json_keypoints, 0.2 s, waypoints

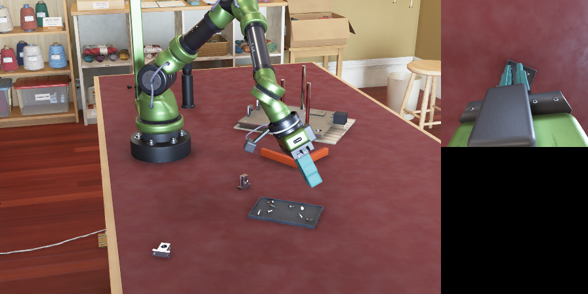R 280 -439 81, 43 -19 -88, -5 -98 19, 11. Camera -162 -1522 617, 20 91 -37, 98 -22 -1
{"arm": {"points": [229.2, -415.8, 186.6, 281.2, -423.5, 77.6, 279.7, -454.2, 83.6]}}

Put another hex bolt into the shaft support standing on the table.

{"arm": {"points": [210.4, -422.3, 167.7, 255.3, -407.4, 56.3, 258.9, -438.3, 58.0]}}
